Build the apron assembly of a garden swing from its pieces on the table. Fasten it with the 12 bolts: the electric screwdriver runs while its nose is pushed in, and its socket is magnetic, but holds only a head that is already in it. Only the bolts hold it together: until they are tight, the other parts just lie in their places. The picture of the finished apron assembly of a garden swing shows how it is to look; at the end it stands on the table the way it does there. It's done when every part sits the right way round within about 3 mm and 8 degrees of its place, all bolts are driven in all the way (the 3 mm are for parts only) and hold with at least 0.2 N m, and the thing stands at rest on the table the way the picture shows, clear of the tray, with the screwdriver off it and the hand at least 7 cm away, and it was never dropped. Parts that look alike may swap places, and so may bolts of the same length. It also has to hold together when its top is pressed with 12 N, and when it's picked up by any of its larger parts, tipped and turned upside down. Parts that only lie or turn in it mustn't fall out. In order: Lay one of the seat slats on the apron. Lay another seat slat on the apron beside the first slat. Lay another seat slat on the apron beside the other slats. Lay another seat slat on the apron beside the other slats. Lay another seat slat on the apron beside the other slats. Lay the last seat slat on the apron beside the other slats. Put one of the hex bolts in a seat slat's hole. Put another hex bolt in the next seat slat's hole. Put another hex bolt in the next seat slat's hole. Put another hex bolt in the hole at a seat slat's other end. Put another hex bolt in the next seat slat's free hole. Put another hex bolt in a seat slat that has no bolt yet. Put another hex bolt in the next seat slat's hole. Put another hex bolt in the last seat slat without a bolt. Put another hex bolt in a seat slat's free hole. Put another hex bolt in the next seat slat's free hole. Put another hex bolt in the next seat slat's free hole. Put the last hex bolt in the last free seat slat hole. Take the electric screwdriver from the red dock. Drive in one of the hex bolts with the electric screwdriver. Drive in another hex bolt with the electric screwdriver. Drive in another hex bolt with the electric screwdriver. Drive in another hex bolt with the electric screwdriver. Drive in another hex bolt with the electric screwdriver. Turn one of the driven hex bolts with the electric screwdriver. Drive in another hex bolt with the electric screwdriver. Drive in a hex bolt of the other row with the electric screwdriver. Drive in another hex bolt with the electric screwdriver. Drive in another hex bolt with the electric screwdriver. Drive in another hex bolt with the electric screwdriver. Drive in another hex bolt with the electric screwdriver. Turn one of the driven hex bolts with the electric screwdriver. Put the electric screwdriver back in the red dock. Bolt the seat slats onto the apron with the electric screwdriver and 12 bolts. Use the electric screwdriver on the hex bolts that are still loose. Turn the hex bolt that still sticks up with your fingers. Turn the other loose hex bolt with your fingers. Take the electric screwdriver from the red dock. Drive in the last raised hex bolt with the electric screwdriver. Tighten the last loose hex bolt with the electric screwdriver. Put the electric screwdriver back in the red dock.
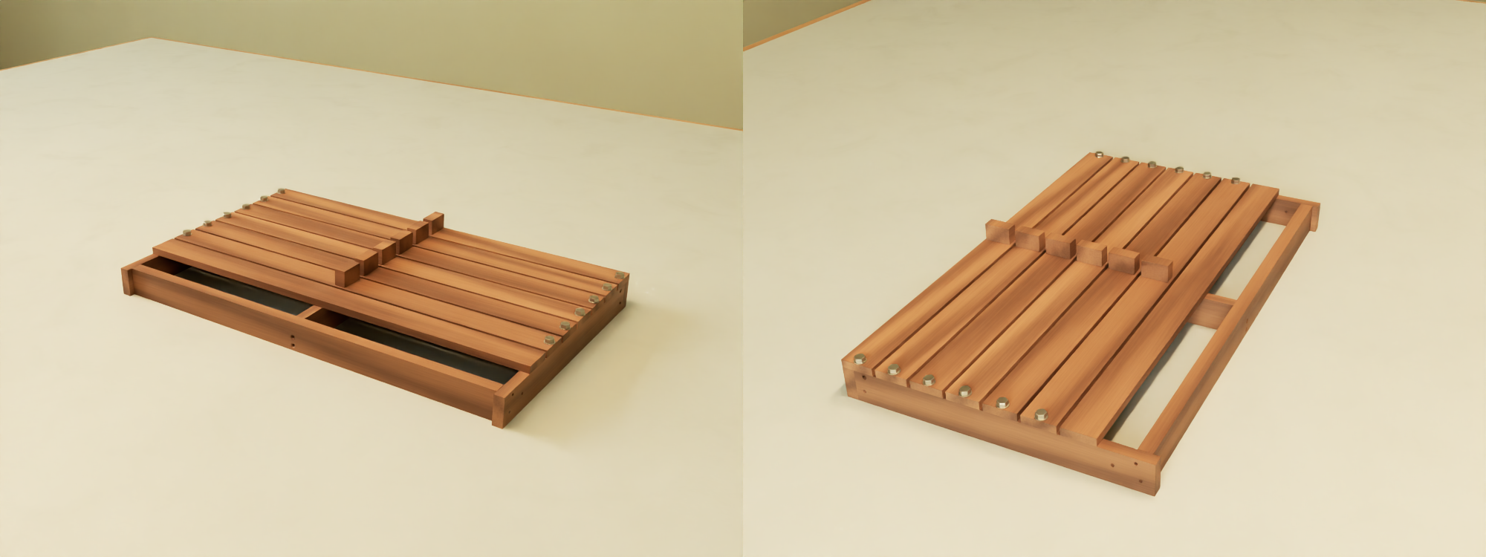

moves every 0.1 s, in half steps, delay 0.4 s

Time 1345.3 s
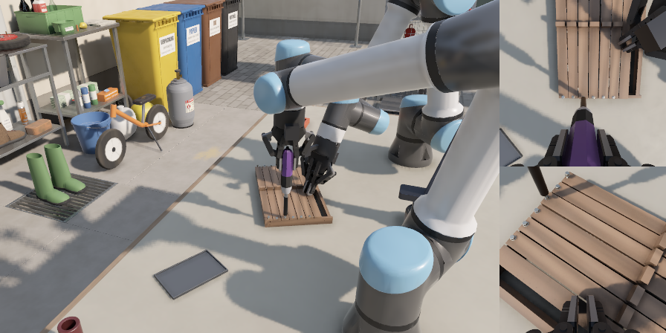C528 R541662519465590473438500578009 L522625488499600502600501509028

hold
hold
hold
hold
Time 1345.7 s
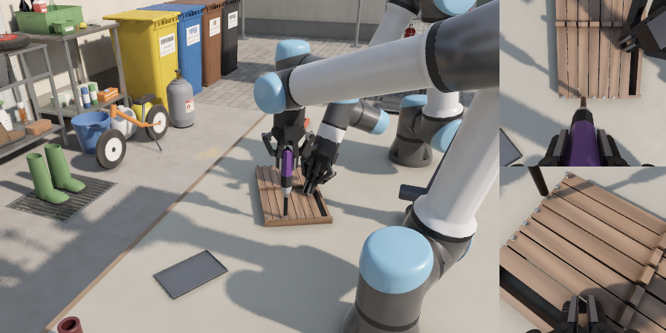C528 R541662519465590473438500578009 L522625488499600502600501509028

hold
hold
hold
hold
